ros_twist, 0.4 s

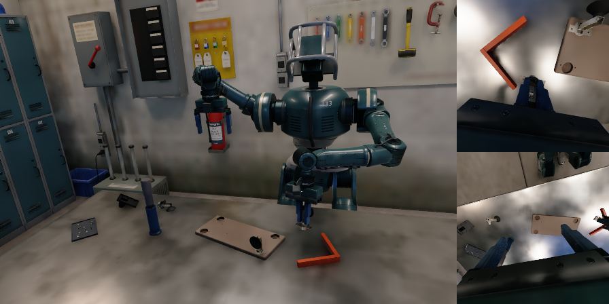R 386 -328 355, 0 0 -100, 0 100 0, 110. L 523 18 90, 8 -3 -100, -35 -94 0, 14. Base. Camera 1499 170 677, -88 -35 -32, -34 93 -10

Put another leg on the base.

right_twist: {linear: {x: 0.000, y: 0.000, z: 0.000}, angular: {x: 0.00, y: 0.00, z: 0.00}}
right_gripper: {position: 0.110}
left_twist: {linear: {x: 0.024, y: -0.195, z: -0.015}, angular: {x: -0.01, y: -0.03, z: 0.11}}
left_gripper: {position: 0.000}
cmd_vel: {linear: {x: 0.000, y: 0.000}, angular: {z: 0.000}}
